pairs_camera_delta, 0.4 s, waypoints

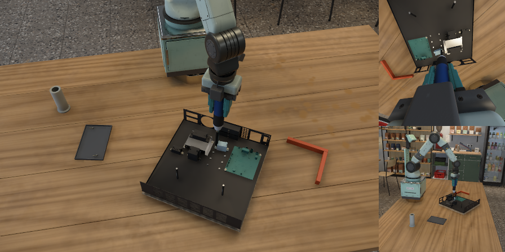R 86 -48 934, 2 64 77, -92 -30 26, 32. Camera 892, -2 -64 -76

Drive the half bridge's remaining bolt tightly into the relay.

position x=+1 y=-2 z=+1 rotation rx=+0.0 ry=+0.3 rz=-0.2 grip=-31
